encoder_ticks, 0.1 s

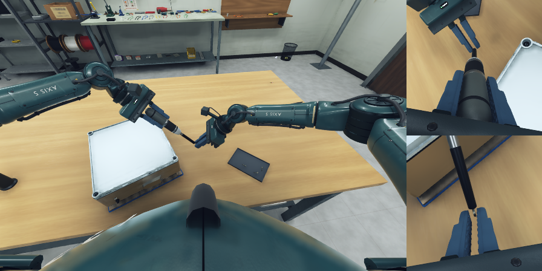R joints 81 26 -107 85 -62 36 -52, 486 20 68, 0 66 -75, 100 0 0, 10. L joints 84 53 -87 97 -63 62 -100, 485 141 194, 2 -64 -76, -71 53 -46, 29. Torso joints 369. Base. Head 0 48. Camera 108 0 535, 67 0 -74, 0 -100 0
2973,2349,831,3010,1339,2457,1459,10,2998,2656,1061,3147,1334,2753,913,29,369,0,0,2048,2048,2593

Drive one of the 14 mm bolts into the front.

2974,2349,830,3011,1339,2457,1459,10,3004,2663,1066,3147,1341,2763,909,15,369,0,0,2048,2048,2592
